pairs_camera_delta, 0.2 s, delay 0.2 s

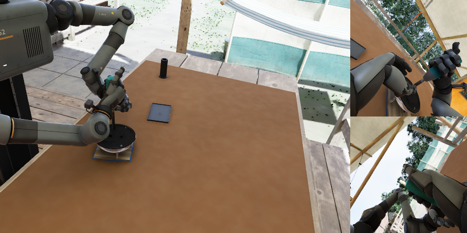R -243 -143 1005, -44 -76 47, 89 -31 34, 0, tips 71 93 78, 24 39 90, 6 27 75, -12 26 70. L -230 -39 1089, 5 56 -83, -99 -5 -9, 40, tips 17 -19 124, 26 -75 124, 6 -75 124, -13 -40 67. Base. Camera 1478, 10 -83 -55

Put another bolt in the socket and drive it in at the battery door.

R: position x=+0 y=-2 z=-2 rotation rx=-0.1 ry=+0.0 rz=+0.0 thumb thumb_x=-5 thumb_y=+2 thumb_z=+1 index index_x=+0 index_y=-2 index_z=-8 middle middle_x=+0 middle_y=+2 middle_z=-7 ring ring_x=+0 ring_y=+2 ring_z=-6 | L: position x=+0 y=+0 z=+0 rotation rx=+0.0 ry=+0.0 rz=+0.0 grip=+1 thumb thumb_x=+0 thumb_y=+0 thumb_z=+0 index index_x=+0 index_y=+0 index_z=+0 middle middle_x=+0 middle_y=+0 middle_z=+0 ring ring_x=+0 ring_y=+0 ring_z=+0 | base forward=+0 left=+0 turn_left=+0.0
